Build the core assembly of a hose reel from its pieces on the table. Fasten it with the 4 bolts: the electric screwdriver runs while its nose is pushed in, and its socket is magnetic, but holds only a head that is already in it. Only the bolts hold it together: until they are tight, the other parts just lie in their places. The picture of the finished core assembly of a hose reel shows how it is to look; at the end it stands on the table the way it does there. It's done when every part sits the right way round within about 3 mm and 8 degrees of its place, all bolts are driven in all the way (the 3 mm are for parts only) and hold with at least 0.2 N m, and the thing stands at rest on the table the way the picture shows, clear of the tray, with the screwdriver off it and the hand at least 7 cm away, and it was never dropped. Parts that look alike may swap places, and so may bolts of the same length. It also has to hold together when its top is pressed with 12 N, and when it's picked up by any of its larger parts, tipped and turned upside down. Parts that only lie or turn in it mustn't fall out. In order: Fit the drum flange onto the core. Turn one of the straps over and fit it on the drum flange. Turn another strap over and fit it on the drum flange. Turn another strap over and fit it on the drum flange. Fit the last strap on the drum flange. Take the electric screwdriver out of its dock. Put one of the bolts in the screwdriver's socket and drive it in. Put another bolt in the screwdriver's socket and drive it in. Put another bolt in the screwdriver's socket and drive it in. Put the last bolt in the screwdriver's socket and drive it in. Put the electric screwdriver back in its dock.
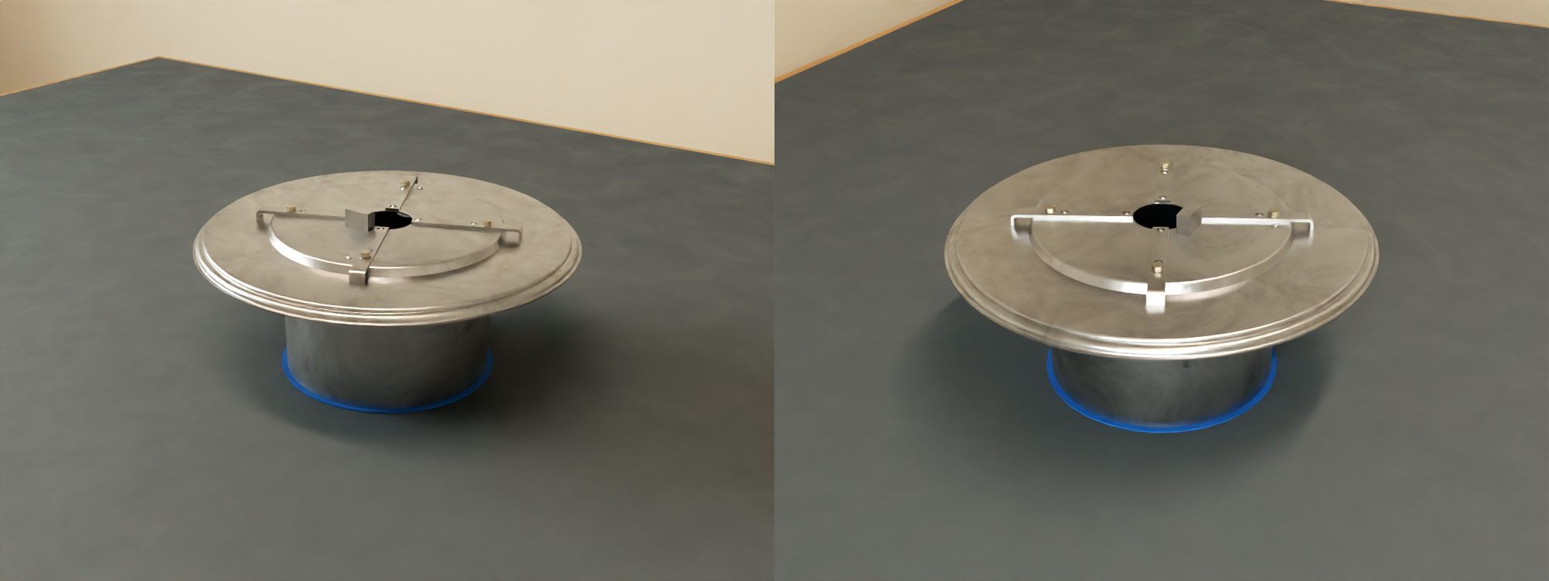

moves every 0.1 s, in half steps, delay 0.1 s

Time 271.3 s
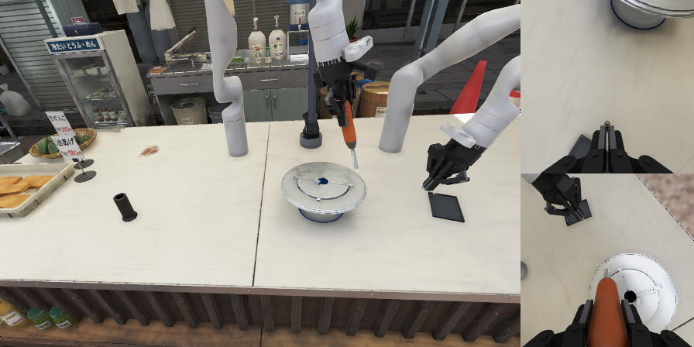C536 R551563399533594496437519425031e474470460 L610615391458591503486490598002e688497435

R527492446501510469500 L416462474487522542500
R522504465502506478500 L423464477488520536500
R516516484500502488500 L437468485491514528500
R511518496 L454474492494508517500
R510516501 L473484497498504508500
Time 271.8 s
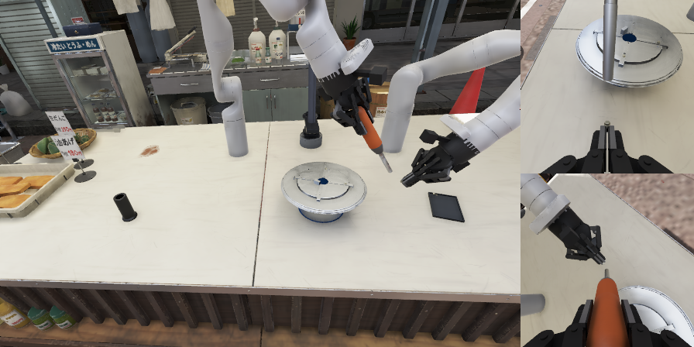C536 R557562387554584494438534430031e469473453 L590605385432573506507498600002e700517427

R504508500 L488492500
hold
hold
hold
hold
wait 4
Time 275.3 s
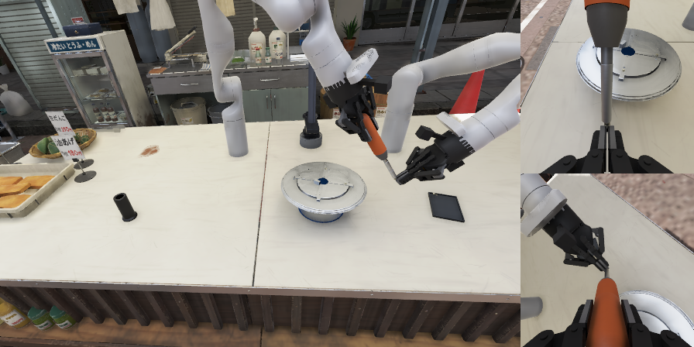C536 R560566386554584493438534429031e471474451 L586603385430571506508500600002e700518426

R503502501
hold
R500500500 L499498498
hold
hold
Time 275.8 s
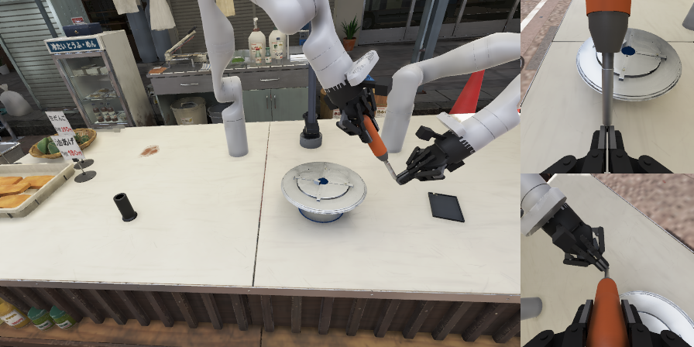C536 R560567387554584494438534429031e471474450 L586603384430571506508500600002e700518426

hold
R502500499
hold
hold
R501500502
hold
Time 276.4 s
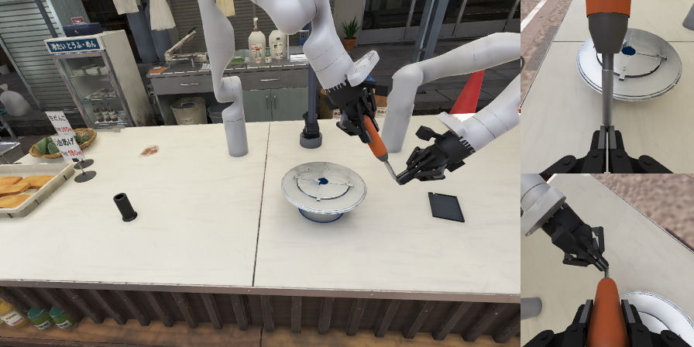C536 R560567386554584494438534429031e471474450 L586603384430571506508500600002e700518426

hold
hold
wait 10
R500500500
R500500500499496498500
R500500500490484499500
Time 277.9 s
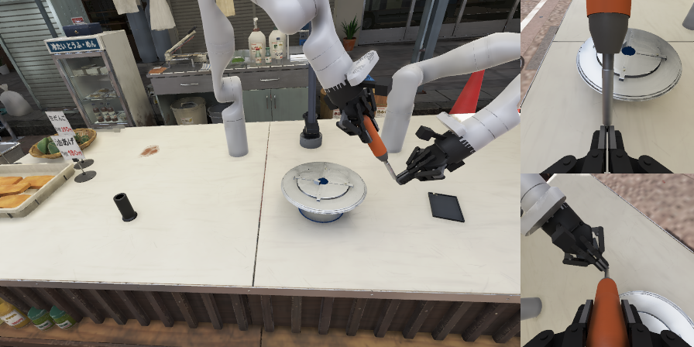C536 R560567387554584493438534429031e471474450 L586603384430571506509500600002e700518426

R502500499484474500500
R502498499482470501500
R500498500482470501500
R500500500482470501500
R501498502482470501500
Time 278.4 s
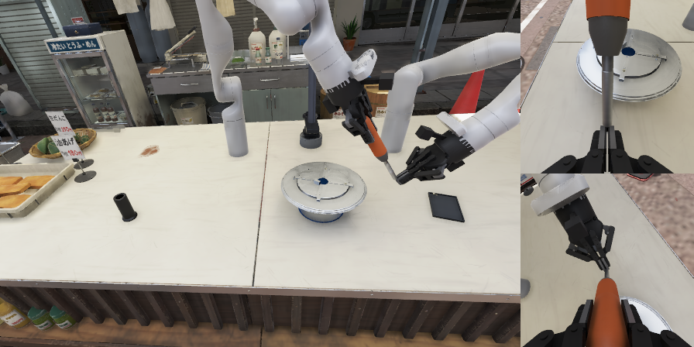C536 R560567387554584493457521412031e469475449 L586603384430571506509500600002e700518426

R500498500482470501500
R501500502481470499500
R501500502482468501500
R503500501482468501500
R502498499481470499500 L498502501
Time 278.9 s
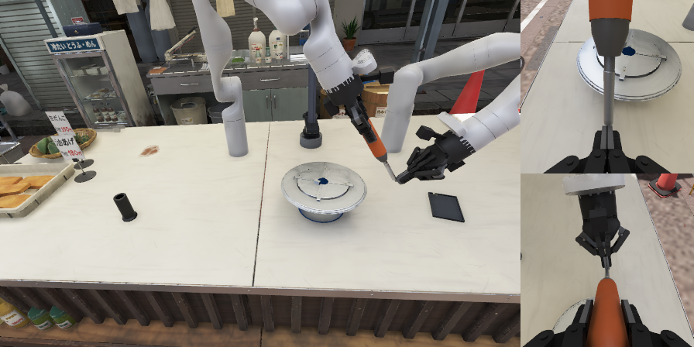C536 R561567387554584494483504402031e467475447 L586603384430571506509500600000e700518426

R500500500481470499500 L500500500
R502498499481470499500 L498500501
R502498499481470499500
R498500501506510499500 L501500502
L501500502
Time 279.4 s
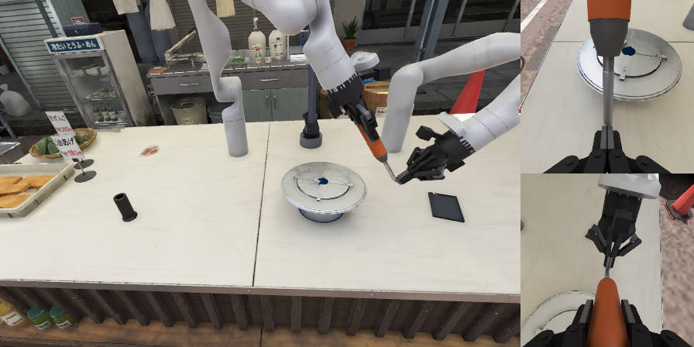C536 R560568387554584494508488401031e465477445 L586603384430571506508500600000e700518426

R500498500 L500500500
hold
hold
L500498500
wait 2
L500500500
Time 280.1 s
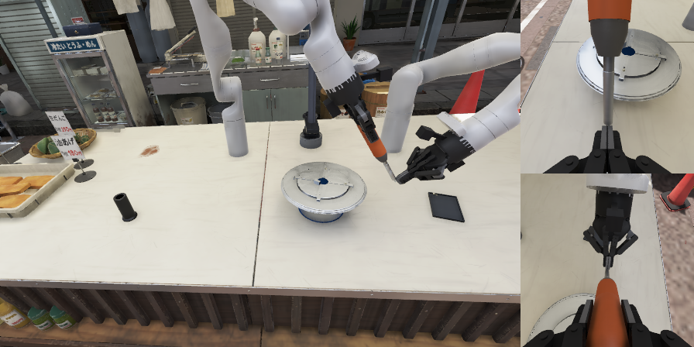C536 R560568387554584494498494400031e466476446 L586603384430571506508500600000e700518426

L500502500500500500508
hold
hold
hold
hold
hold
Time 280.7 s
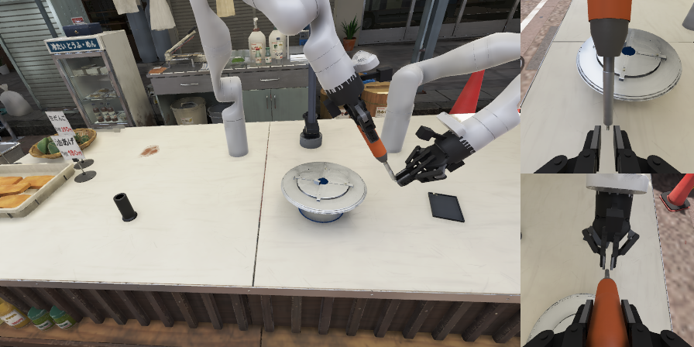C536 R561568387554584494498494400031e466476446 L586603384430571506508500600014e700518426

hold
L504498500
L512498500
R497494499 L527502503503496494500
R494490501 L540510510506492485500
R480482505500500504500 L554520518509488474500
R466480512501500511500 L563530526512482468500
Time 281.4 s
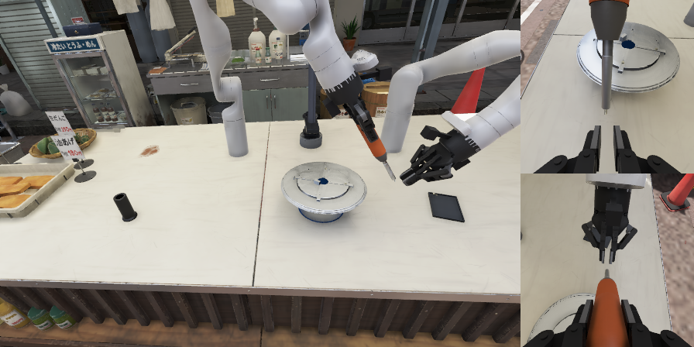C536 R560567387554584494498494400031e465476446 L591603385433574506506497600014e700515429

R447482523500498521500 L565534530512478464500
R433488536501498530500 L565538530511478462486
R425488542501498534500 L565540530509478463500
R422490544502498536500 L569542532508476461500
R420492545503496537500 L567540533506476462500
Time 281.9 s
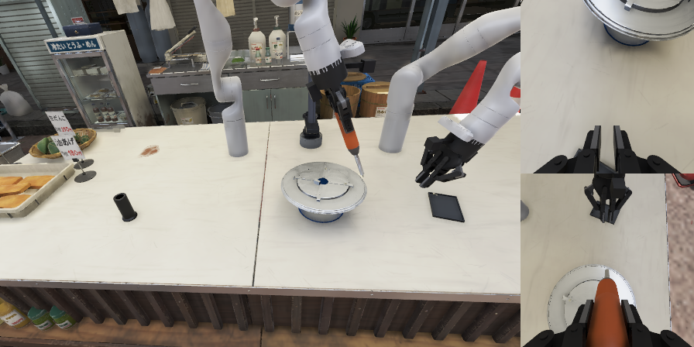C536 R545563395536593495501495400031e467471456 L609613393459591504484489598013e686494436

R417492544503496537500 L566536532503476461500
R424496541504496535500 L563534531502474462500
R436502534502498529500 L560530528500476463500
R460516523502498520500 L547524522499480470500
R482524508501498511500 L532516512499486478500
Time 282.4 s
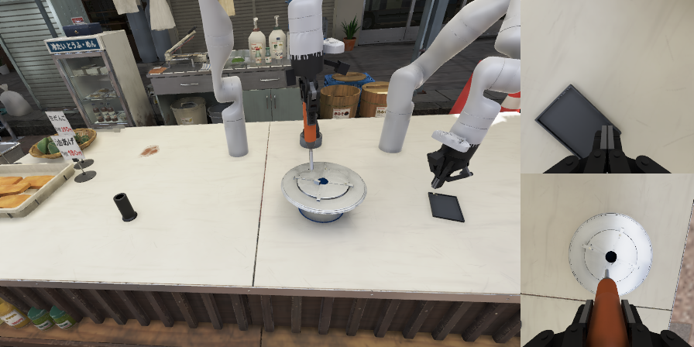C536 R526562406506600498505498400031e469468464 L626623401490599502459494591000e664481437

R494524501 L517508506
R497518499
R500508500
hold
hold
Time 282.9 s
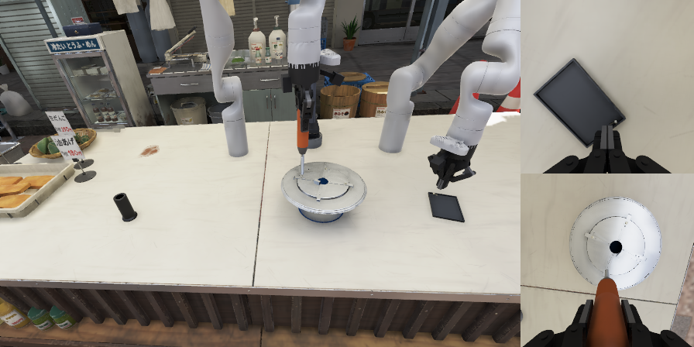C536 R523568407501600499506499400031e470468463 L631625403499600501453499588000e657479436

hold
hold
R500498500498500501500
hold
hold
hold
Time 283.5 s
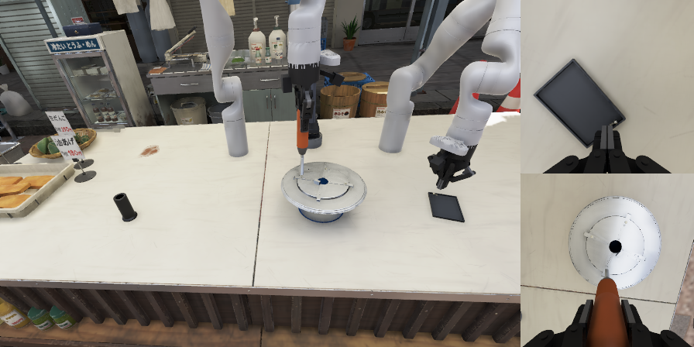C536 R523568407501600498506498400031e470468463 L631625403499600501453499588000e656479436

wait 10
R499500503
R500502504
R501502506
R500504504
R501506502
R499506498
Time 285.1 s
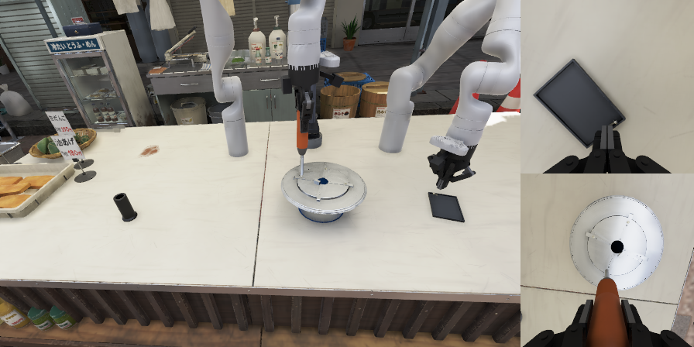C536 R523569408501600498506498400031e470468464 L631625403499600501453499588000e656479436

R499508498
hold
R500506500
R500502500
hold
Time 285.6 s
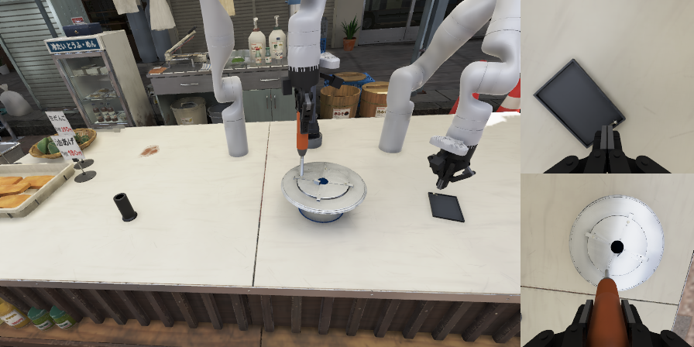C536 R523569408501600498506498400031e470468463 L631625403499600501453499588000e656479436

hold
hold
hold
hold
R500502500
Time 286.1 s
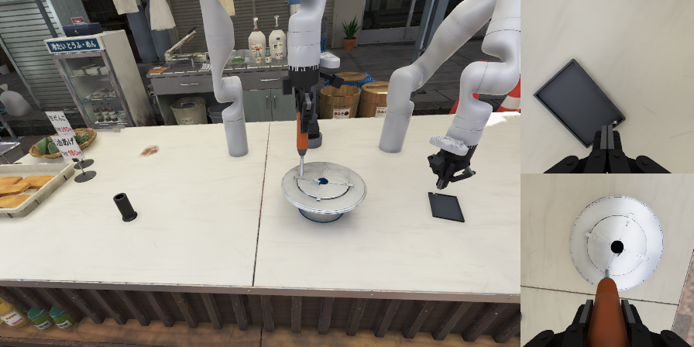C536 R523569408501600498506498400031e470468463 L631625403499600501453499588000e656479436

hold
hold
hold
hold
hold
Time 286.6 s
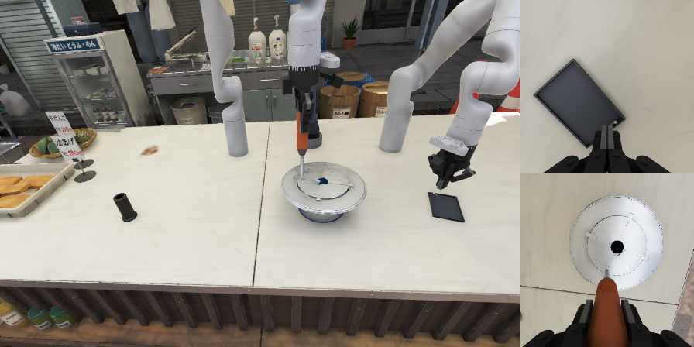C536 R523569408501600498506498400031e470468463 L631625403499600501453499588000e656479436

hold
hold
hold
hold
hold
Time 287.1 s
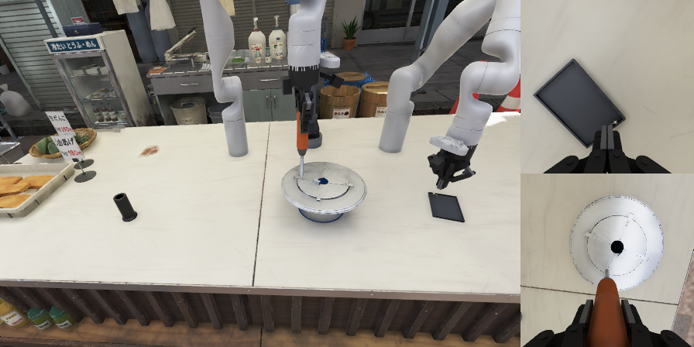C536 R523569408501600498506498400031e470468463 L631625403499600501453499588000e656479436

hold
hold
hold
hold
R499502498
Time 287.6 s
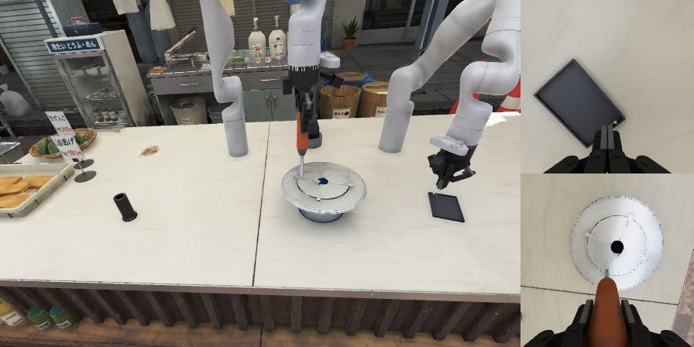C536 R523569408501600498506498400031e470468463 L631625403499600501453499588000e656479436

R498502497
R498500497
hold
hold
hold
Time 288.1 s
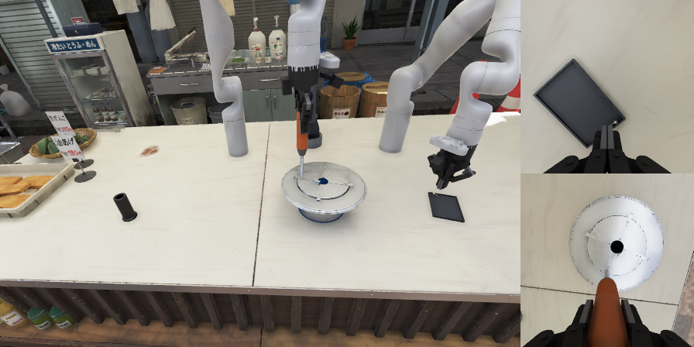C536 R523569407501600499506499400031e470468463 L631625403499600501453499588000e656479436

R500500500
R503498501
R501498502
R500500500
R500502500
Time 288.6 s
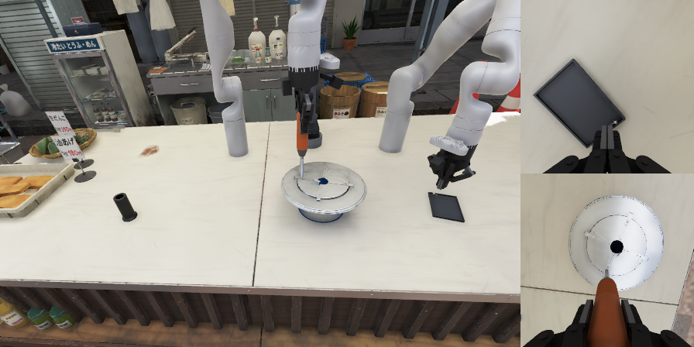C536 R523570407501600498506498400031e470468463 L631625403499600501453499588000e656479436

R500502500
R500502500
hold
hold
hold
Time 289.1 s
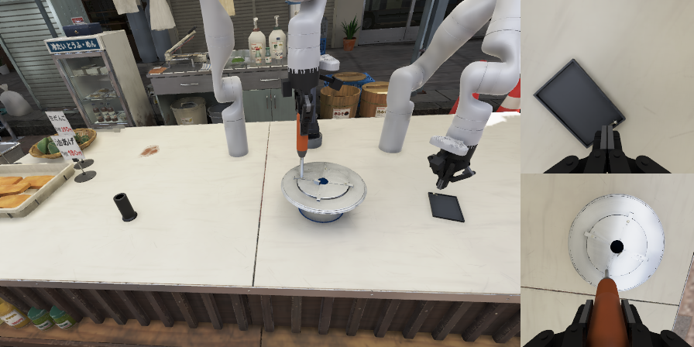C536 R523570407501600498506498400031e470468463 L631625403499600501453499588000e656479436

hold
hold
hold
hold
hold
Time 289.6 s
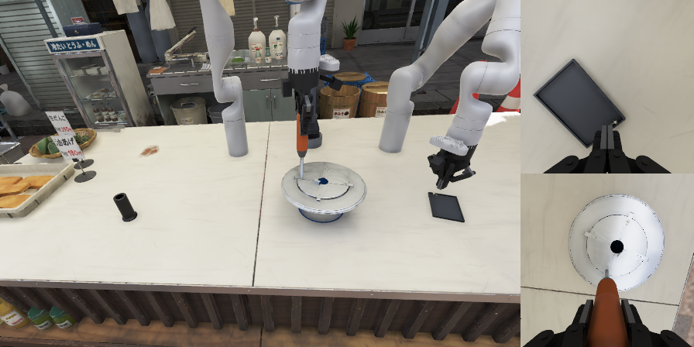C536 R523570407501600498506498400031e470469463 L631625403499600501453499588000e656479436

hold
hold
hold
hold
hold
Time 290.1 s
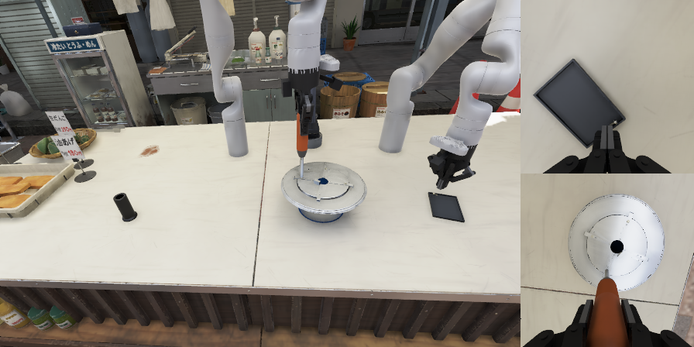C536 R523570407501600498506498400031e470469463 L631625403499600501453499588000e656479436

hold
R500500500
R500502500
R500504500
hold
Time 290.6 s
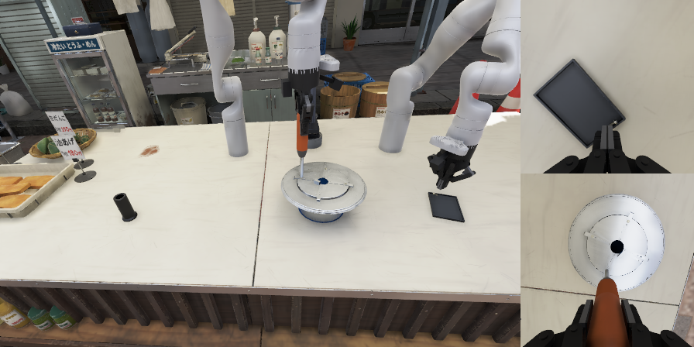C536 R523570407501600498506498400031e470469463 L631625403499600501453499588000e656479436

hold
hold
hold
hold
hold
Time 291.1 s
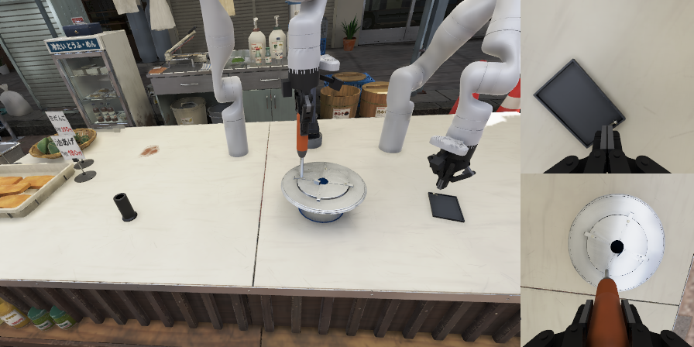C536 R523570407501600498506498400031e470469463 L631625403499600501453499588000e656479436

hold
hold
hold
hold
hold
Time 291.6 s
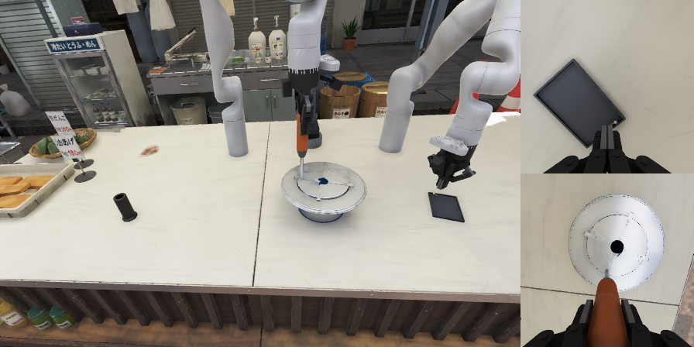C536 R523570407501600498506498400031e470469463 L631625403499600501453499588000e656479436

hold
hold
hold
hold
hold
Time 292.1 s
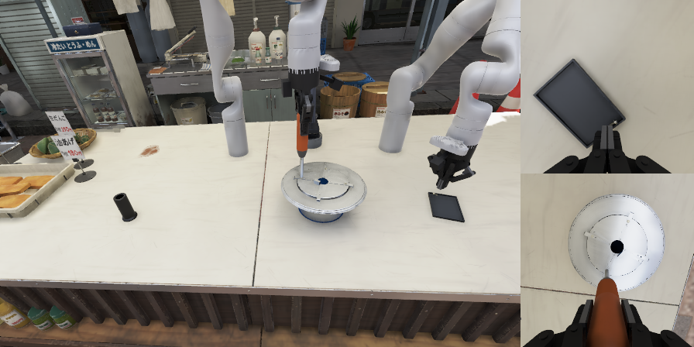C536 R523570407501600498506498400031e470469463 L631625403499600501453499588000e656479436

hold
hold
R500508500
hold
R500510500
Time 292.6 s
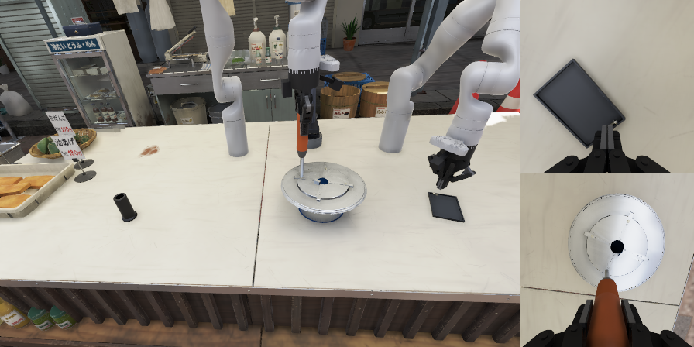C536 R523571407501600498506498400031e470469463 L631625403499600501453499588000e656479436

hold
R499510498
hold
R500510500
hold
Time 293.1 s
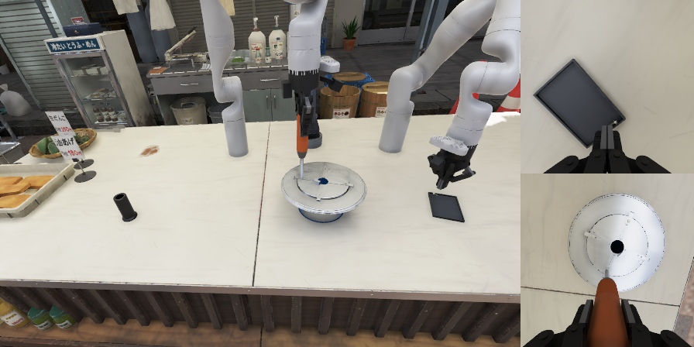C536 R523571407501600499506499400031e470469462 L631625403499600501453499588000e656479436

R501510502
hold
R498510501
R497510499
R499510498
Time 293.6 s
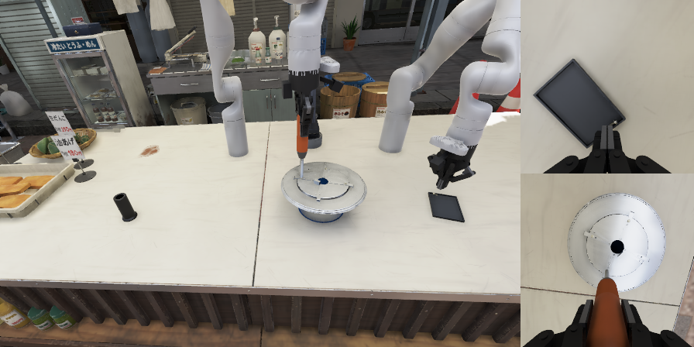C536 R523572407501600498506498400031e471469462 L631625403499600501453499588000e656479436

hold
R500510500
hold
R500510500
hold
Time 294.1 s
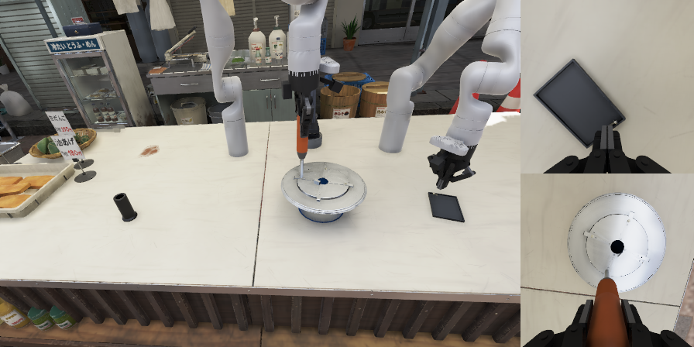C536 R523572407501600499506498400031e470469462 L631625403499600501453499588000e656479436

R500512500
hold
hold
hold
hold
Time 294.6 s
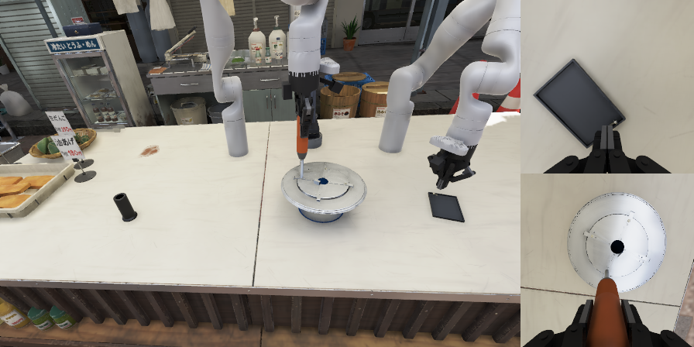C536 R523572407501600499506498400031e471469462 L631625403499600501453499588000e656479436

hold
R500510500
hold
R500512500
hold
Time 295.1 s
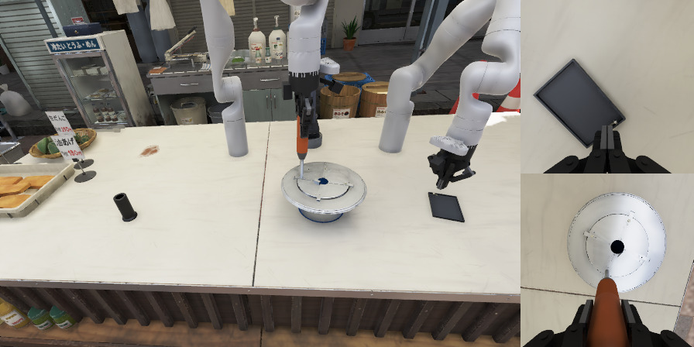C536 R523572407501600499506498400031e471469462 L631625403499600501453499588000e656479436

hold
hold
hold
hold
hold
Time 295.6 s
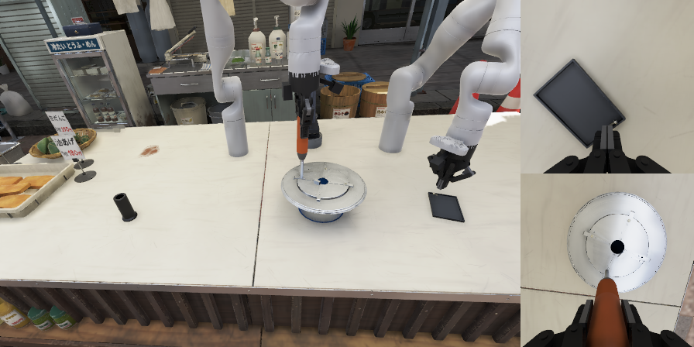C536 R523572407501600499506498400031e471469462 L631625403499600501453499588000e656479436

hold
R500512500
hold
R500510500
hold
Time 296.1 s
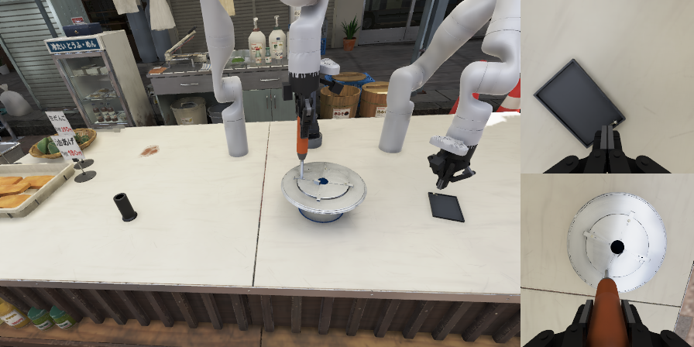C536 R523573407501600499506499400031e471469462 L631625403499600501453499588000e656479436

hold
hold
hold
hold
hold
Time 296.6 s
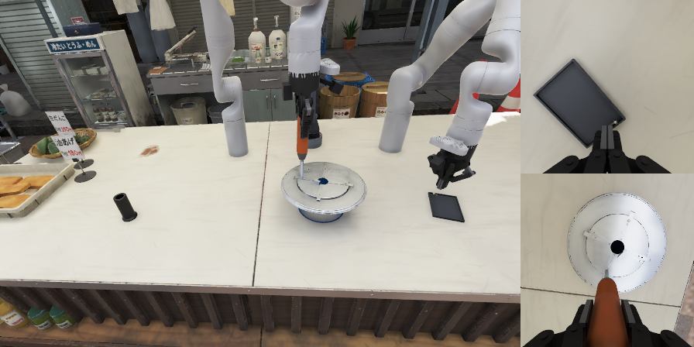C536 R523573407501600499506499400031e471469462 L631625403499600501453499588000e656479436

hold
hold
hold
hold
hold
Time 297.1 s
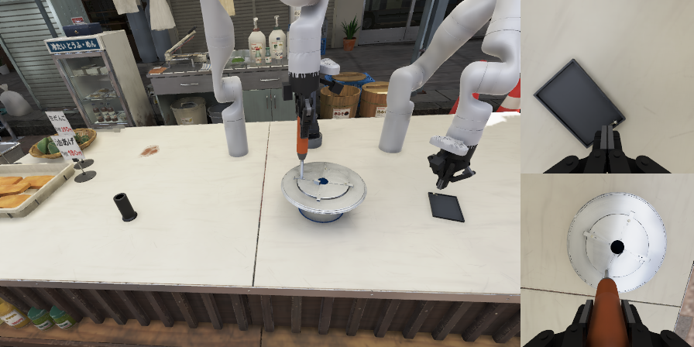C536 R523573407501600499506499400031e471469462 L631625403499600501453499588000e656479436

hold
hold
hold
hold
hold
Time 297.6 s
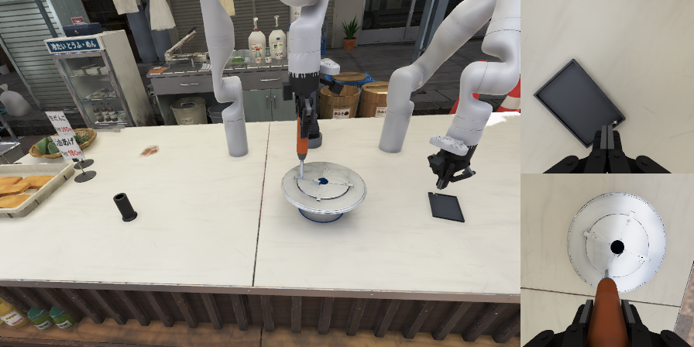C536 R523573407501600499506499400031e471469462 L631625403499600501453499588000e656479436

hold
hold
hold
hold
hold
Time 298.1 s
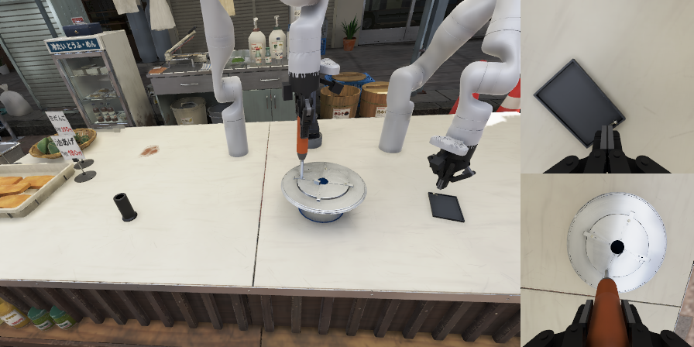C536 R523573407501600499506498400031e471469462 L631625403499600501453499588000e656479436

hold
hold
hold
hold
hold
